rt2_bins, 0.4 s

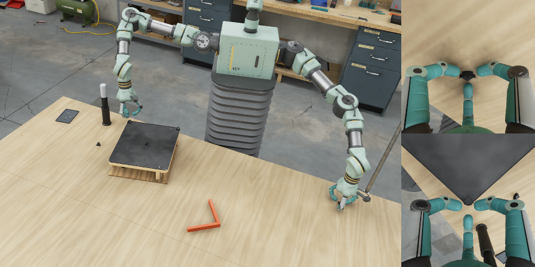R 296 -526 123, 14 13 -98, 25 -96 -9, 24, tips 0 -20 132, 17 10 133, -17 10 133. L 574 476 -1, 0 0 -100, 96 -28 0, 33, tips 0 24 133, 21 -12 132, -21 -12 133. Base. Camera 1699 -101 1162, -79 -4 -61, -11 99 8

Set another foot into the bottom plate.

0 128 128 128 128 128 128 211 128 128 128 128 128 128 128 128 128 128 128 128 128 128 128 211 128 125 128 124 130 129 132 130 128 128 128 128
